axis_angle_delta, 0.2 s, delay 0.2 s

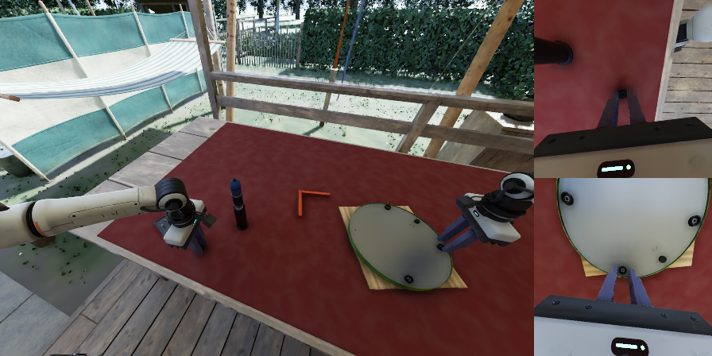R 467 -528 56, 0 0 -100, 99 -15 0, 26. L 400 251 23, 0 0 -100, -100 9 0, 19. Base. Camera 152 8 590, 72 7 -69, 9 -100 0

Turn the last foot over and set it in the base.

right position: -1.2 6.5 4.0; rotation: 0.99 -0.08 0.09 10.7; gripper: 3.0
left position: -0.3 -1.2 3.9; rotation: -0.99 0.03 0.10 7.1; gripper: 1.3
base: 0.0 0.0 0.0
